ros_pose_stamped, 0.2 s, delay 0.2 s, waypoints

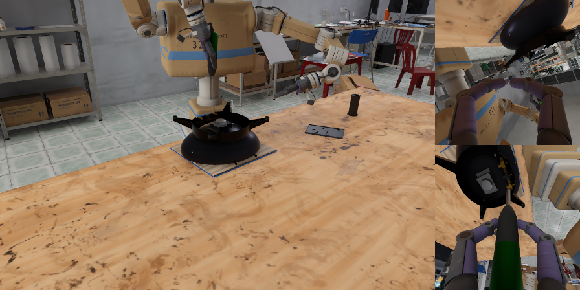R 395 -94 299, 1 33 -94, -100 3 0, 25, tips 0 -21 145, 0 21 146. L 388 158 152, -20 -91 -36, 87 -34 37, 6, tips 0 12 130, 0 -11 130. Base. Camera 1518 -425 542, -86 26 -43, 30 96 0
right_pose: {position: {x: 0.3948, y: -0.0941, z: 0.2994}, orientation: {x: -0.685, y: 0.708, z: 0.118, w: 0.122}}
right_gripper: {position: 0.0253}
right_thumb: {thumb_x: 0.0000, thumb_y: -0.0210, thumb_z: 0.1454}
right_index: {index_x: 0.0000, index_y: 0.0210, index_z: 0.1457}
left_pose: {position: {x: 0.3884, y: 0.1583, z: 0.1521}, orientation: {x: 0.734, y: 0.377, z: -0.360, w: 0.435}}
left_gripper: {position: 0.0059}
left_thumb: {thumb_x: 0.0000, thumb_y: 0.0119, thumb_z: 0.1298}
left_index: {index_x: 0.0000, index_y: -0.0106, index_z: 0.1304}
base: {forward: 0.0000, left: 0.0000, turn_left: 0.000}

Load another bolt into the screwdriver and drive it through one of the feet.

right_pose: {position: {x: 0.4084, y: -0.1845, z: 0.2991}, orientation: {x: -0.593, y: 0.785, z: 0.107, w: 0.141}}
right_gripper: {position: 0.0114}
right_thumb: {thumb_x: 0.0000, thumb_y: 0.0057, thumb_z: 0.1325}
right_index: {index_x: 0.0000, index_y: -0.0171, index_z: 0.1247}
left_pose: {position: {x: 0.4052, y: 0.2255, z: 0.1430}, orientation: {x: 0.882, y: 0.228, z: -0.265, w: 0.317}}
left_gripper: {position: 0.0047}
left_thumb: {thumb_x: 0.0000, thumb_y: 0.0114, thumb_z: 0.1299}
left_index: {index_x: 0.0000, index_y: -0.0100, index_z: 0.1304}
base: {forward: 0.0002, left: -0.0005, turn_left: -0.001}
